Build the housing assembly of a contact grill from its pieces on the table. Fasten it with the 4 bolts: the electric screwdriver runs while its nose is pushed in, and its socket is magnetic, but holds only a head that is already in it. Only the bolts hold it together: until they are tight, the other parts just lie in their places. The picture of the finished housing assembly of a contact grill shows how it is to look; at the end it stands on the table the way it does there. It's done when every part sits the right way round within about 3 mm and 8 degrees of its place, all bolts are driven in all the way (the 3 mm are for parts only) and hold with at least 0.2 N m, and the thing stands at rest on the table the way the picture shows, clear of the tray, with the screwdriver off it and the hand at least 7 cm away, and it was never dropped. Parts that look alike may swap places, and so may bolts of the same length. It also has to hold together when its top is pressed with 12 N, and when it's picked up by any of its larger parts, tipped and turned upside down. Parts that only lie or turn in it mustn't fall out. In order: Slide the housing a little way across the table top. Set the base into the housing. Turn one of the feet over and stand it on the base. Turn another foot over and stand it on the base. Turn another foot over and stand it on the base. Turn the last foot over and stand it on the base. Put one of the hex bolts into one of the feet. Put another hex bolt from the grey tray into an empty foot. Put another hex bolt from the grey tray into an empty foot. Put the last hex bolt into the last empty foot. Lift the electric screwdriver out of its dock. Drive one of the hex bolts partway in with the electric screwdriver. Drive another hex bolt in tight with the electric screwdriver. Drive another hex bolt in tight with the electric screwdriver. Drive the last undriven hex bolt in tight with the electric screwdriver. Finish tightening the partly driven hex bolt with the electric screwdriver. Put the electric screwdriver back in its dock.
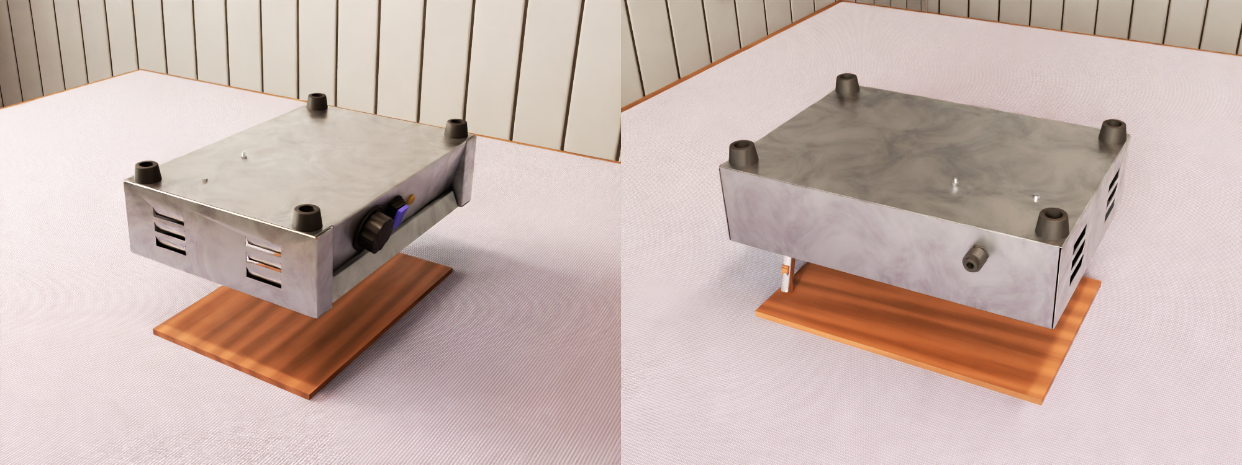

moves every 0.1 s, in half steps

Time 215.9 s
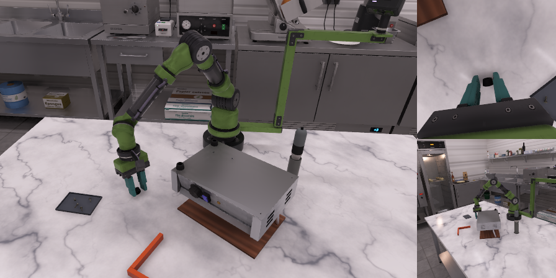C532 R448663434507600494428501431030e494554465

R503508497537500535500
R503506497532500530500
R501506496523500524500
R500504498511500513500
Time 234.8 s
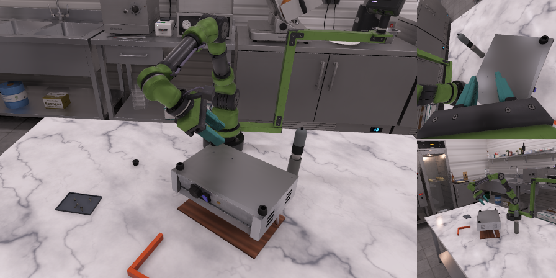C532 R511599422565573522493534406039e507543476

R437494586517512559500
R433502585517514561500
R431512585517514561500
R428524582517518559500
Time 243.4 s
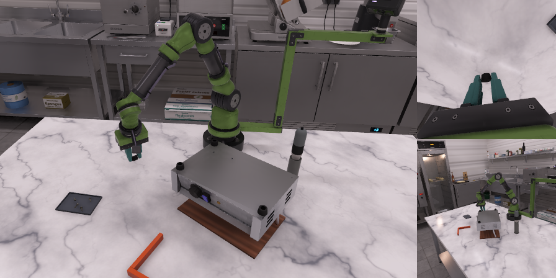C532 R441648461493597522415506447022e495544481

R512486439447488465500
R512502437447488465500
R514514438447490463500e450520513
R514528440447490463500e442532495
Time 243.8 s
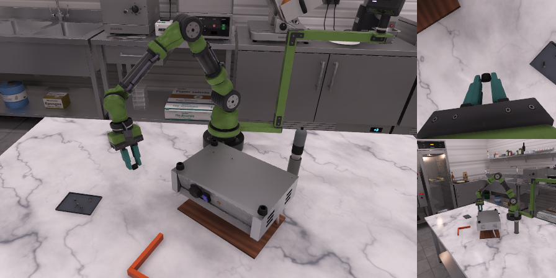C532 R444649447520596483422506438022e487545488

R513542443448488465500e434546485
R512552449454490469500e429556479
R510558457461492473500e432562476
R506552473475494482500e452552475
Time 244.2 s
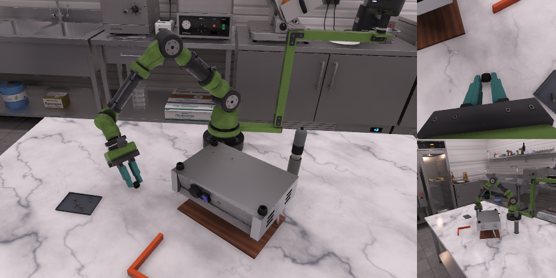C532 R446659438541581459427502431022e473557484

R503538488487498493500e474534478
R501522496
hold
hold
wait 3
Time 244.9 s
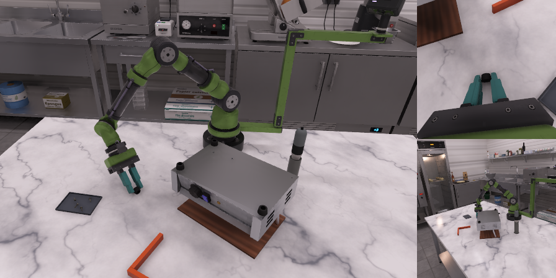C532 R446663436544577454428500431022e469561481

R502504500500500498514
R502504500500500498508
hold
hold
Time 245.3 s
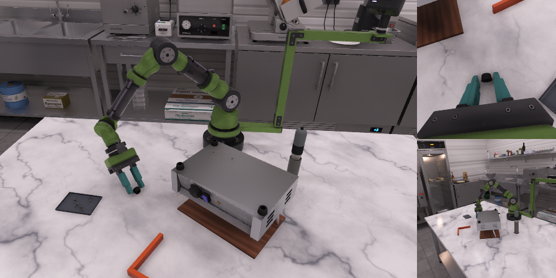C532 R446664436545577454428501431036e469561481

R500502498
hold
R500502498
hold
R500502498502500500505
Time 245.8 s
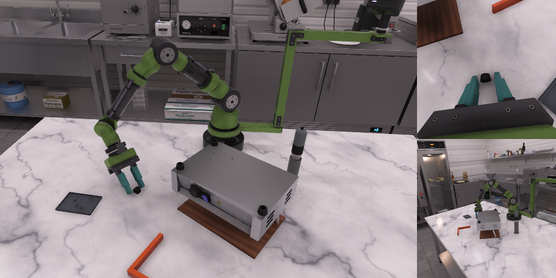C532 R446664436544577454428500431036e469561481

R502502500
R502502500505500503500
R502500499513500513500
R503498497523498524500
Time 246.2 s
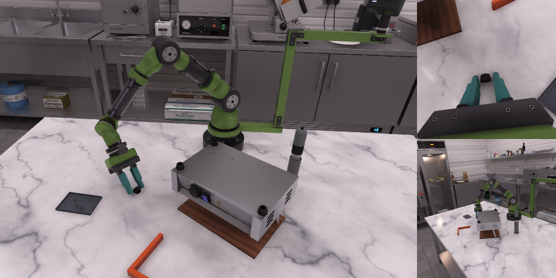C532 R446664436540582458428500431031e472560479

R503494497534500532500
R503494497539500536500
R503498495540500538500
R503502495540500538500
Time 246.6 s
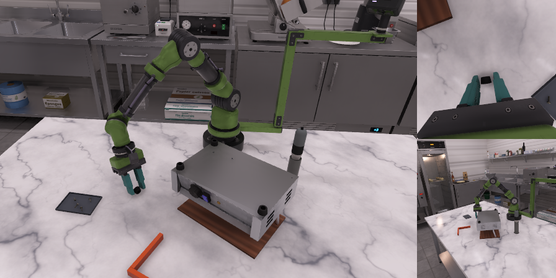C532 R447663435516597484428501431031e488553470

R503506495538500538500
R503508495537500535500
R503508497532500530500
R503504497522500521500
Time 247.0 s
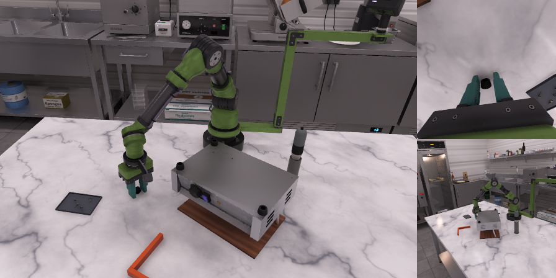C532 R448664434490599511428501431031e503556458

R502502499510500511500
hold
hold
R500500500
